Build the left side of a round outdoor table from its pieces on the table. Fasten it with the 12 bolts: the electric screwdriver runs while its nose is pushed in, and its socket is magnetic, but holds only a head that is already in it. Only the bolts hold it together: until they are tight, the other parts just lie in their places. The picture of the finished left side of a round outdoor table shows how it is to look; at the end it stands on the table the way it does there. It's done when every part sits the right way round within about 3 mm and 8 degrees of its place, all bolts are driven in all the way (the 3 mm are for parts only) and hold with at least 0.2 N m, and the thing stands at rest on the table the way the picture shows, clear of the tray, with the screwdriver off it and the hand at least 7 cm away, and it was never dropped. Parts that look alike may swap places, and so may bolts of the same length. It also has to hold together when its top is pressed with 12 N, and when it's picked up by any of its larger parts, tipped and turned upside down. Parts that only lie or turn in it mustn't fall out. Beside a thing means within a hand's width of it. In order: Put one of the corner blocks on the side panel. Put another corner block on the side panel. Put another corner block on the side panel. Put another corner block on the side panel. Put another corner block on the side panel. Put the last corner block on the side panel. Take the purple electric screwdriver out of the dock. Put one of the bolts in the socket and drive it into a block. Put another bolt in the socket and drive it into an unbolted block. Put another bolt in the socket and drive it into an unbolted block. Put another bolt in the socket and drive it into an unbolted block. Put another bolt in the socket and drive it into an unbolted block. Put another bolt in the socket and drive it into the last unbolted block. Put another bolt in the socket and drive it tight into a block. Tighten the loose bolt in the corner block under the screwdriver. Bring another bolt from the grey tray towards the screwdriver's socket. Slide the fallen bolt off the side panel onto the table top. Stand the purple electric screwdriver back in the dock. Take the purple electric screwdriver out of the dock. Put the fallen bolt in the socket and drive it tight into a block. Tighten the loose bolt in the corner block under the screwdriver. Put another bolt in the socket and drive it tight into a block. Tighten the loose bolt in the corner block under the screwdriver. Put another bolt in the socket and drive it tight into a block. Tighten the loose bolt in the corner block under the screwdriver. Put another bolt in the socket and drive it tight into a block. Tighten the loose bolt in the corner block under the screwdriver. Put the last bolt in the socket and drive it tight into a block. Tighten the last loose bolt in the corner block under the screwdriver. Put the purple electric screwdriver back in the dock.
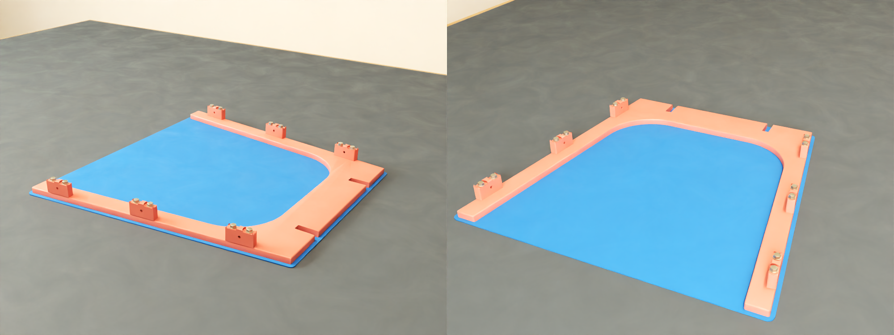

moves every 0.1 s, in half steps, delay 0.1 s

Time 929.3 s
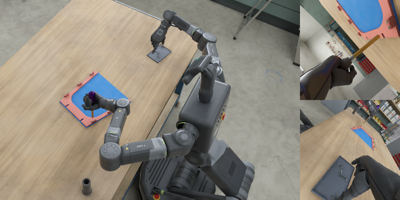C553 R562896647500600499442499419072t515488623i515606624m506544574r490540565l479539559e629848618 L456859497407510466532483407000t536437603i520464570m505465571r491470566l478471565e499832415

hold
Li501491487
hold
hold
hold
hold
hold
hold
hold
hold
hold
Ll500490482
hold
hold
hold
Lr499487486
hold
hold
hold
hold
Lr498487487
hold
hold
hold
hold
hold
hold
hold
Lm501491483
hold
hold
hold
hold
hold
hold
hold
hold
Lm500491483
hold
hold
hold
Lr499487488
hold
Ll501489483
Lm500491482
hold
hold
Ll500490483
Lr498487487
Ll499490483
hold
hold
hold
hold
hold
hold
hold
hold
hold
hold
Lm500491483
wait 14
R501496496t500509501i500496501
R499492489503508500500t500515502i500491502
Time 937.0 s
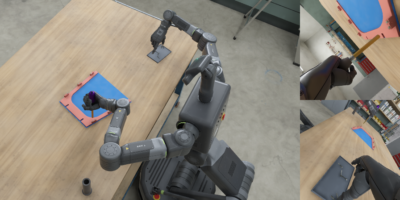C553 R562896647500600499442499419072t515488623i515606624m506544574r490540566l478539560e629848618 L456859497407510466532483407000t536437603i520464570m505465571r491470566l479471565e499832415

R497488482503518500500t500516499i500489502
R494484472500530500500t500513492i500487498 Lr499487487
R492480462500540500500t500512485i500488493
R488476451500552500500t501510485i500489489 Li501492486
